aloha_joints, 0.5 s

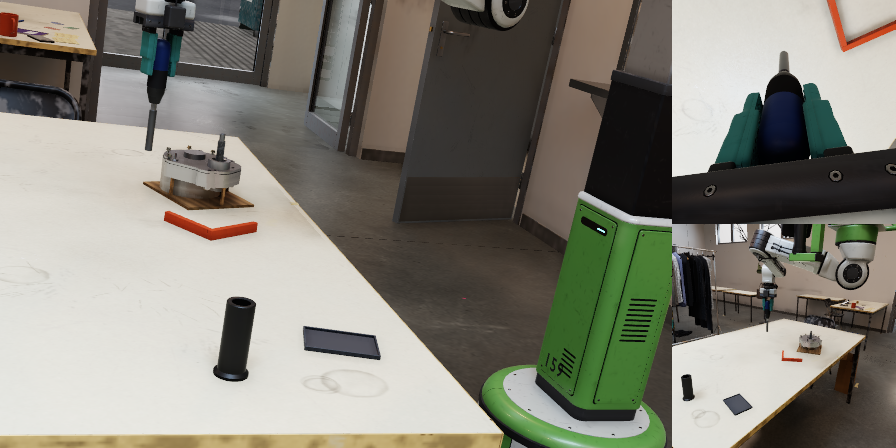R joints -23 107 107 101 76 71 -2, 865 -161 313, 1 1 -100, -94 -34 -1, 34. Torso joints 497. Base. Camera 1125 1524 553, -34 -90 -27, -94 31 17
[-0.406, 1.865, 1.862, 1.757, 1.324, 1.239, -0.043, 0.36, 0.497, 0.000, 0.000, 0.000]

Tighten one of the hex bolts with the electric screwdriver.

[-0.203, 1.866, 1.840, 1.792, 1.330, 1.253, -0.157, 0.00, 0.497, 0.000, 0.000, 0.000]
